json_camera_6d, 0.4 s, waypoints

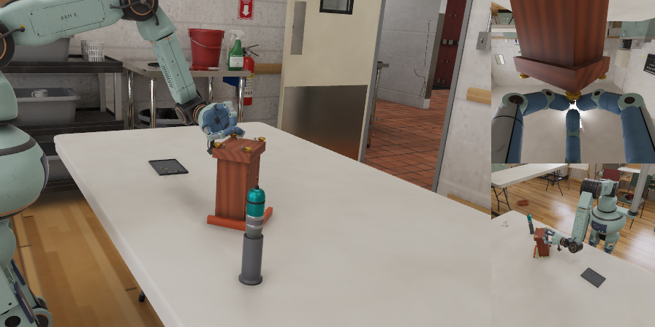R -27 -90 1213, 55 29 -79, 75 -58 31, 10, tips 0 -13 132, 11 6 132, -11 6 132. Base. Camera 494, 6 -95 -29
{"arm": {"position": [-0.027, -0.090, 1.213], "rotation": [0.365, 0.763, 0.533, 0.754, -0.578, 0.311], "gripper": 0.010, "thumb": [0.000, -0.013, 0.132], "index": [0.011, 0.006, 0.132], "middle": [-0.011, 0.006, 0.132]}, "base": [0.000, 0.000, 0.000]}

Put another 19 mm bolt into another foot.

{"arm": {"position": [-0.027, -0.090, 1.212], "rotation": [0.358, 0.764, 0.537, 0.758, -0.574, 0.311], "gripper": 0.014, "thumb": [0.000, -0.015, 0.132], "index": [0.013, 0.008, 0.133], "middle": [-0.013, 0.008, 0.132]}, "base": [0.000, 0.000, 0.000]}
